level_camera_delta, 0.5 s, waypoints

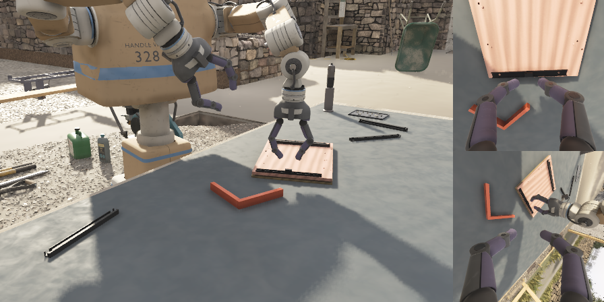R -5 174 873, 55 71 43, 56 -70 44, 40, tips 0 -28 146, 0 28 146. L 166 364 1028, -1 100 2, 97 2 -24, 31, tips 0 24 146, 0 -24 147. Base. Camera 1196, 0 33 95, 100 0 0

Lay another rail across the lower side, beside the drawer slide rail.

R500500500500500500499t500500500i500500500 L498503494500500500568t500535500i500465500 B500500500
